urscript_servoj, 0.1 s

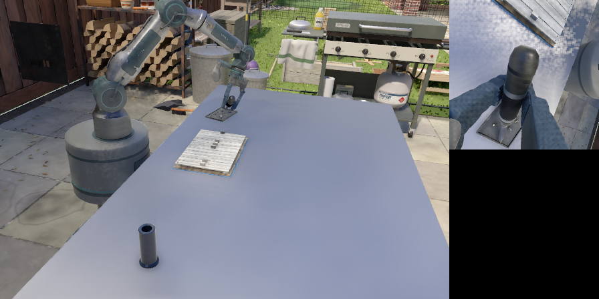R joints -39 35 90 -10 79 -61, 444 282 76, -21 -38 -90, -94 -17 29, 27. Torso joints 6. Base. Camera 831 -1269 668, -21 87 -45, 97 26 4
servoj([-0.6785, 0.6104, 1.5664, -0.1705, 1.3842, -1.0560])
rq_move(180)
set_torso([0.006])
set_base([0.000, 0.000, 0.0000])

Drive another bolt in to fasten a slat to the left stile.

servoj([-0.6912, 0.6295, 1.5265, -0.2279, 1.3732, -1.1753])
rq_move(255)
